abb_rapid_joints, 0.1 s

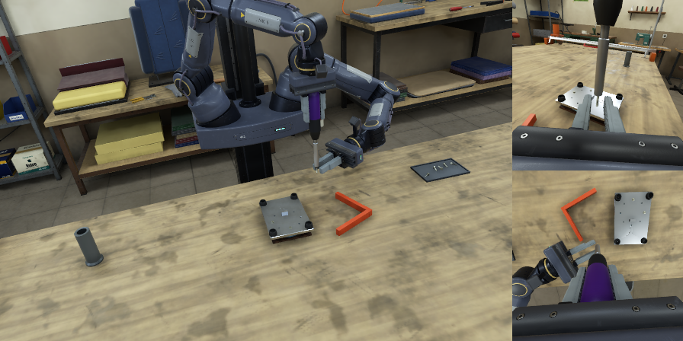R joints -37 50 1 67 -18 76 43, 491 79 285, 0 0 -100, 0 -100 0, 32. L joints 73 101 74 103 -42 35 -83, 488 92 119, 34 -93 -13, -94 -35 0, 18. Torso joints 537. Base. Camera 1398 -246 688, -85 14 -50, 23 97 -12
T_ROB_R: MoveAbsJ [-36.7,50.1,0.9,67.1,-17.6,75.6,43.5], vmax, fine, tool0;
T_ROB_R: g_MoveTo 31.8;
T_ROB_L: MoveAbsJ [73.4,101.2,73.8,103.0,-41.9,35.0,-82.6], vmax, fine, tool0;
T_ROB_L: g_MoveTo 17.7;
Set_torso [537.0];
Set_base [0.0,0.0,0.0];

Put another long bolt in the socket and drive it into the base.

T_ROB_R: MoveAbsJ [-34.7,48.6,0.6,68.5,-17.9,75.0,41.4], vmax, fine, tool0;
T_ROB_R: g_MoveTo 0.0;
T_ROB_L: MoveAbsJ [72.5,99.8,72.9,103.4,-42.5,33.5,-81.3], vmax, fine, tool0;
Set_base [0.1,0.0,0.0];
